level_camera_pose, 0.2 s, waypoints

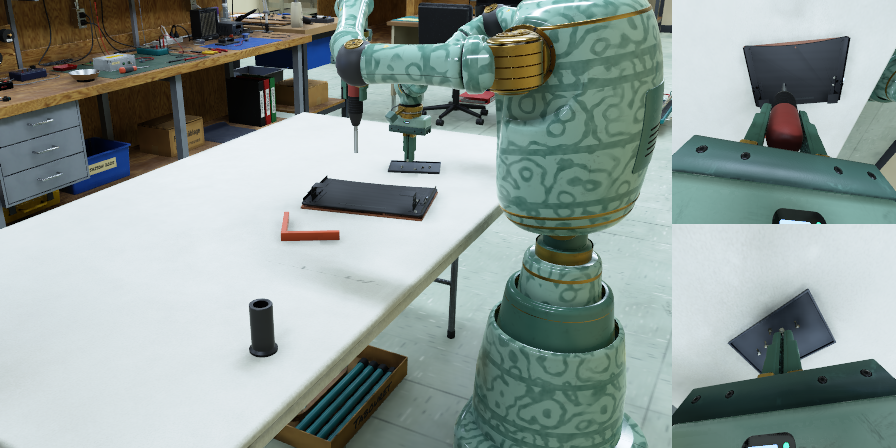R 200 609 1959, 0 100 -1, -86 0 50, 2. L 40 376 1728, 0 100 -1, 81 -1 -59, 36. Base. Camera 648, -1 38 92, 100 2 0
R550652740500600499414500550002 L510594682500600499581499441036 B500500500

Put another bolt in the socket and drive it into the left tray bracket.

R549652738495600504405494530000 L513594687500600500581500441026 B500501500
